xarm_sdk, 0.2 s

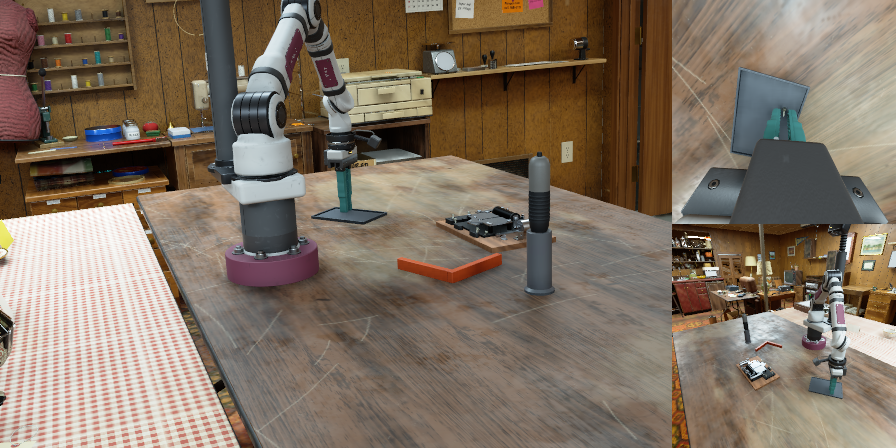R 266 353 18, 0 0 -100, 70 71 0, 10. Camera -315 -1402 450, 29 92 -25, 95 -32 -7
arm.set_servo_cartesian([266.1, 352.8, 17.7, 179.9, 0.1, 135.2])
arm.set_gripper_position(110)

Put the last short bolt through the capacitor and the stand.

arm.set_servo_cartesian([265.8, 353.2, 24.3, 180.0, 2.4, 135.2])
